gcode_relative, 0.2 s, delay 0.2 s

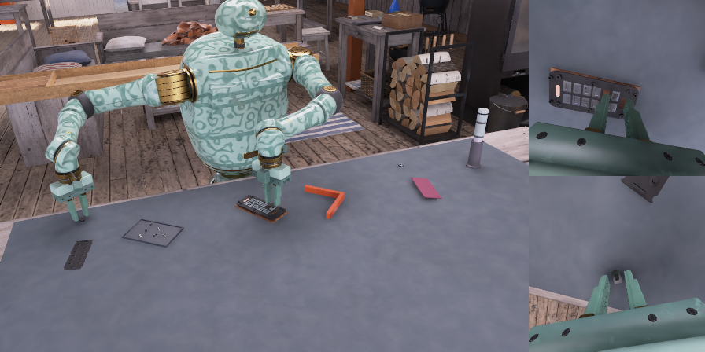R 226 -620 782, 1 0 -100, 34 -94 1, 25. L 509 -108 805, 0 0 -100, 94 34 0, 24. Base. Camera 1531 -666 1503, -78 41 -47, 49 87 -5

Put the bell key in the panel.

T1 G91 G1 X0.3 Y-0.4 Z-2.8
